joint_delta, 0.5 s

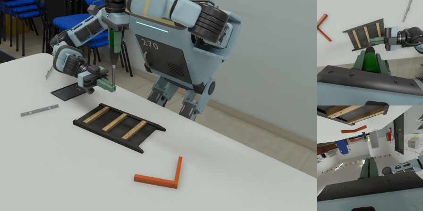R joints 84 31 -68 104 -56 28 -64, 472 72 909, -1 100 -8, -100 -1 0, 2. L joints 143 24 -84 96 112 -103 55, 470 81 1068, 0 0 -100, -34 -94 0, 31. Torso joints 344. Base. Camera 1222 830 1461, -70 -51 -50, -62 78 8

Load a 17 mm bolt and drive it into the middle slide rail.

R500500500500501500500498 L493502497508494506503469
